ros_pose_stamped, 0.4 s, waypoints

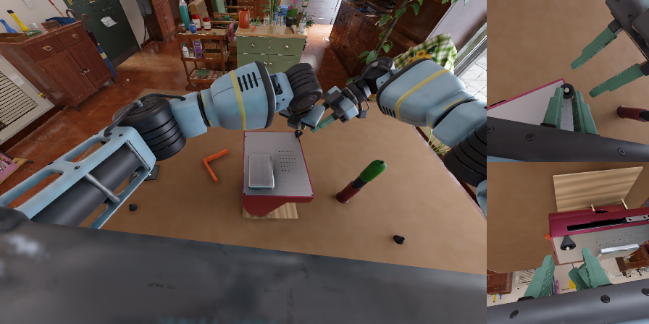R 624 -178 241, -18 67 -72, -97 -25 0, 42. L 600 -134 253, 48 -27 -84, -50 -87 0, 15. Base. Camera 157 8 605, 60 6 -79, 11 -99 0
right_pose: {position: {x: 0.6236, y: -0.1784, z: 0.2408}, orientation: {x: -0.733, y: 0.568, z: 0.298, w: 0.229}}
right_gripper: {position: 0.0422}
left_pose: {position: {x: 0.5997, y: -0.1337, z: 0.2534}, orientation: {x: 0.925, y: -0.248, z: 0.276, w: 0.074}}
left_gripper: {position: 0.0154}
base: {forward: 0.0000, left: 0.0000, turn_left: 0.000}

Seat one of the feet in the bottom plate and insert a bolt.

right_pose: {position: {x: 0.6149, y: -0.1482, z: 0.2090}, orientation: {x: -0.733, y: 0.568, z: 0.298, w: 0.229}}
left_pose: {position: {x: 0.5994, y: -0.1333, z: 0.2542}, orientation: {x: 0.925, y: -0.249, z: 0.276, w: 0.074}}
base: {forward: 0.0000, left: -0.0001, turn_left: 0.000}
